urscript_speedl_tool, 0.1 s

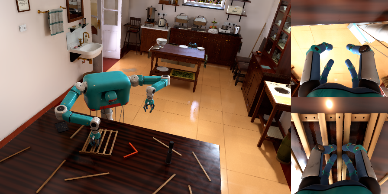R -311 1267 1396, -1 100 -5, -65 4 76, 23, tips 0 -19 123, 18 0 122, 0 18 122, -18 0 122. L 125 1139 1779, 0 100 0, -89 0 -46, 49, tips 0 32 123, 31 0 123, 0 -31 123, -31 0 123. Base. Camera 2069, 4 49 87, 100 -8 0

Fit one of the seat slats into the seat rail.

speedl(in_tool([0.000, 0.000, 0.000, 0.00, 0.00, 0.00]), a=5) # right
rq_move(192) # right
set_thumb([0.000, -0.012, -0.002]) # right
set_index([0.016, 0.000, 0.002]) # right
set_middle([0.000, 0.016, 0.003]) # right
set_ring([-0.016, 0.000, 0.003]) # right
speedl(in_tool([0.000, 0.000, 0.000, 0.00, 0.00, 0.00]), a=5) # left
rq_move(155) # left
set_thumb([0.000, 0.000, 0.000]) # left
set_index([0.000, 0.000, 0.000]) # left
set_middle([0.000, 0.000, 0.000]) # left
set_ring([0.000, 0.000, 0.000]) # left
set_base([0.000, 0.000, 0.00])
